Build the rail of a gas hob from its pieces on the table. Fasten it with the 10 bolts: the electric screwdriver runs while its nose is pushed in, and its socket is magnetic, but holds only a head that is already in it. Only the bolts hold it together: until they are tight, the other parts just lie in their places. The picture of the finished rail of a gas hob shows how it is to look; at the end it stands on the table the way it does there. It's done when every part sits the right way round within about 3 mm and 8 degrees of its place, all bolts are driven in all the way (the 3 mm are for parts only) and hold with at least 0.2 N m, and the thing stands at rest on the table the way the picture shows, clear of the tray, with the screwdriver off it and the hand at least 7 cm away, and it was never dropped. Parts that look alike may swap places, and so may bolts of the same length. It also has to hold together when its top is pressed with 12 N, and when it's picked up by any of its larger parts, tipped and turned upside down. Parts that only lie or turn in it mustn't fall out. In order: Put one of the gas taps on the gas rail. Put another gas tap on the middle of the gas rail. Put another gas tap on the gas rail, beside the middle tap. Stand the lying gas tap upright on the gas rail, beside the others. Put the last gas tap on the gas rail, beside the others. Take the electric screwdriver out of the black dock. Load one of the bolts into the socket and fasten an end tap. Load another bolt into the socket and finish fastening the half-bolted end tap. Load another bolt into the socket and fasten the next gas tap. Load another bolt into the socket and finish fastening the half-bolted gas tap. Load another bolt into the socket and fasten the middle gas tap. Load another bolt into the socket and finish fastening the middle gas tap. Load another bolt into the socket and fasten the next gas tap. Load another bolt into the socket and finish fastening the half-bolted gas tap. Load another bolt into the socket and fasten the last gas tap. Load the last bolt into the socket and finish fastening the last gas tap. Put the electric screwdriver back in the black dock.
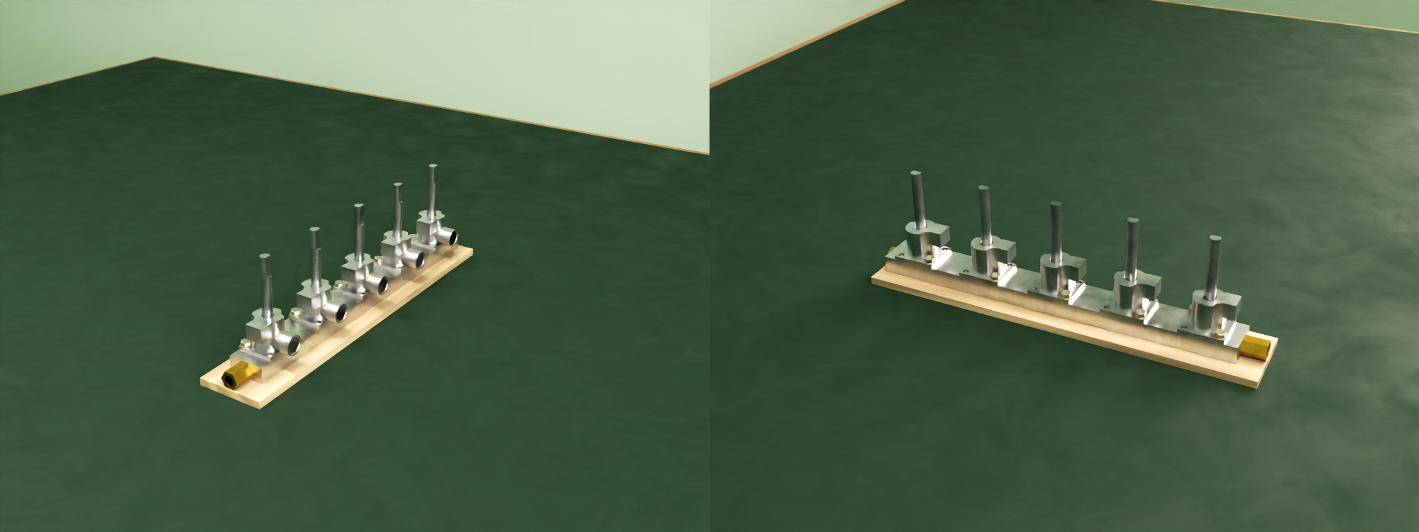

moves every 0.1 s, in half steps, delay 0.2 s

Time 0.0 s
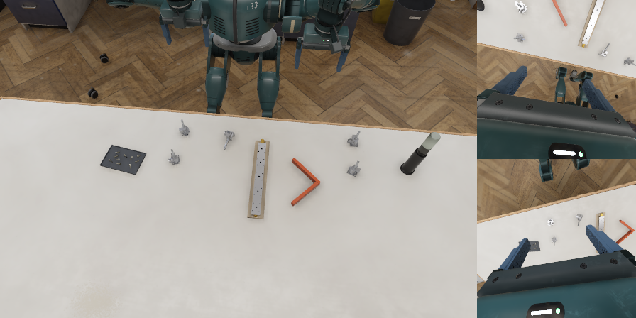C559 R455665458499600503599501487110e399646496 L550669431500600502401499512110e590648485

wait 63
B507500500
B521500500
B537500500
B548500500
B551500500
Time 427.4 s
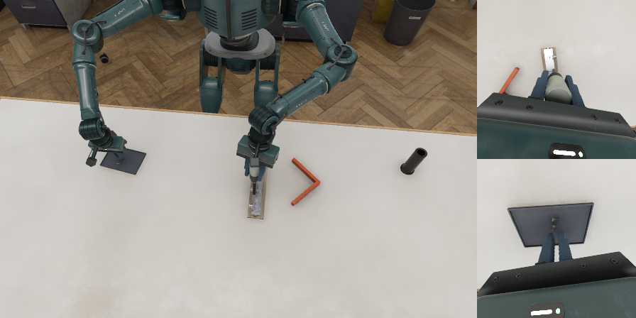C559 R378750408503599516401500516009e373665467 L502717367490597478409500541032e565663429

R506500499500536500500
R504500500500536500500
R504500500500534500500
R504500500500530500500
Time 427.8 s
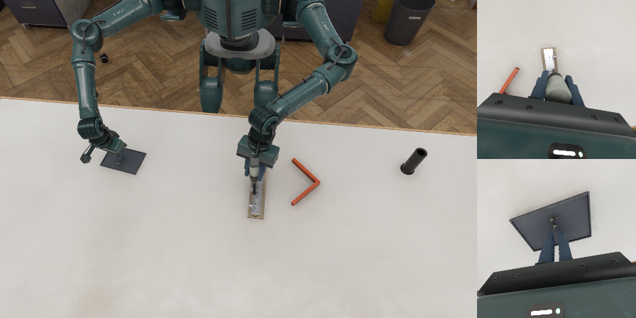C559 R379750408507599514409500541009e372665468 L502717367490597478409500541032e565663429

R504500500500524500500
R502500500500516500500
hold
hold
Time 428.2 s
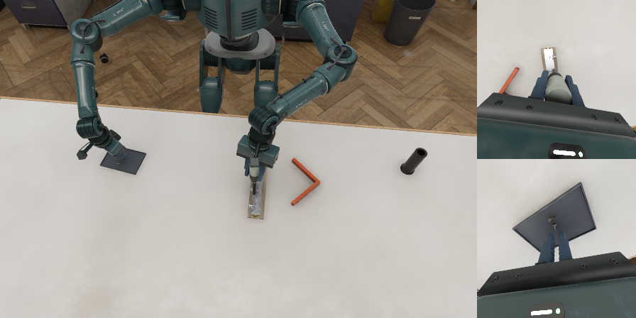C559 R380750408509599512420500559009e371666469 L502717367490597478409500541032e565663429

hold
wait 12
R500510500e502498498
R500522502 Le500500500
R502524500500498500500e506510495
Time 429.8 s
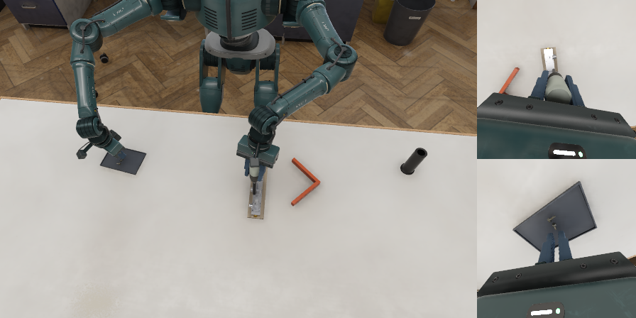C559 R380750409510599512420500561009e371666469 L502717367490597478409500541032e565663429

R502518500
R498516502
hold
hold
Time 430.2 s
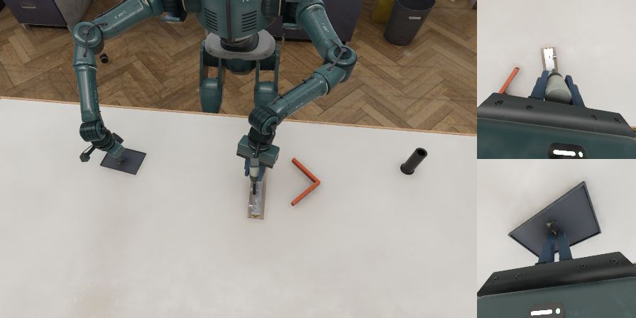C559 R380755409510599513420500560009e372667468 L502717367490597478409500541032e565664429

R502500500500500500491
hold
R500500500
hold
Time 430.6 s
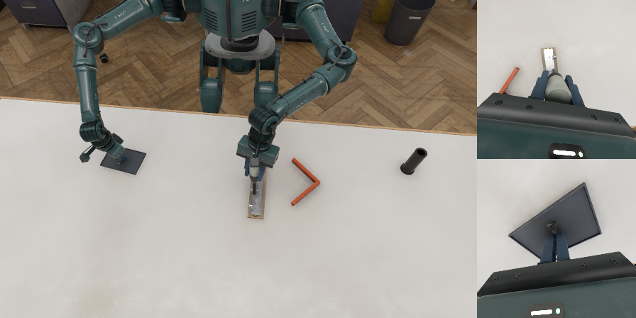C559 R380755409510599512420500560003e372667468 L502716367490597478409500541032e565664429

hold
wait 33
R504488500498498496500 L500504500
R510470501497496494500 L500512500
R526466499495492489500 L500512500
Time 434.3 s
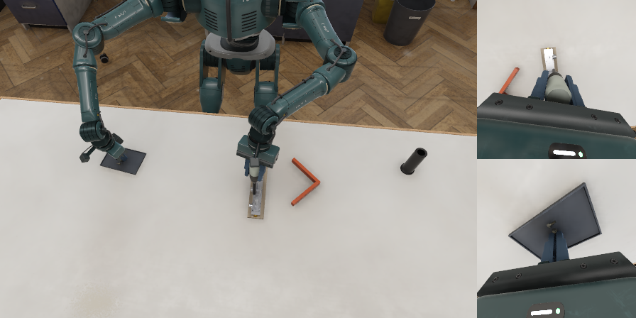C559 R380755409510599512420500560003e372668468 L502717367490597478409500541032e565664429

R546474497492484481500 L500514500
R556484496489478475500 L500514500
R562490495485476476500
R562492495483478476500
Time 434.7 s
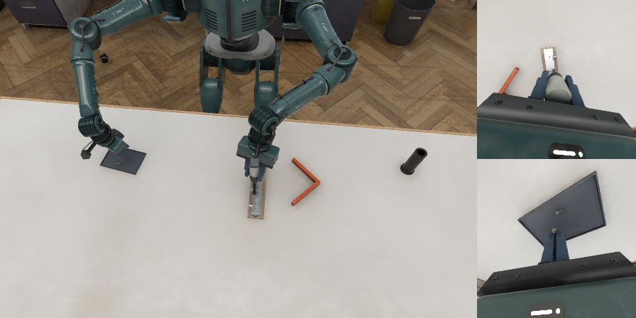C559 R388749408520598508415513552003e369666471 L502718367490597478409500541032e565665429

R564490495483480476500
R566490494481480476500 L500512500
R564488495479480478500
R564488495479480476500
